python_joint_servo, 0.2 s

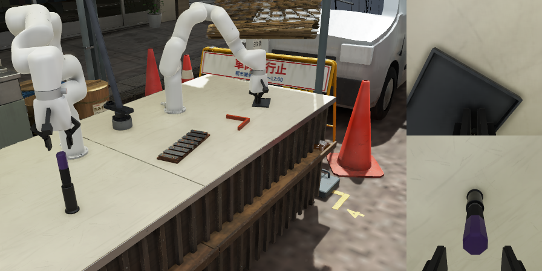R joints 19 -6 -51 116 -5 68 12, 435 -587 257, 0 0 -100, -68 -73 0, 54. L joints -31 21 -15 126 9 34 -86, 394 674 33, 0 0 -100, -54 -84 0, 6. Camera 1492 -1143 757, -58 70 -41, 78 63 -3
right.servo_j([0.328, -0.107, -0.897, 2.029, -0.086, 1.182, 0.216])
right.gripper.move(0.054)
left.servo_j([-0.542, 0.370, -0.255, 2.202, 0.165, 0.590, -1.493])
left.gripper.move(0.006)

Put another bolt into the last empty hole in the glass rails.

left.servo_j([-0.529, 0.306, -0.258, 2.201, 0.137, 0.669, -1.494])
left.gripper.move(0.000)
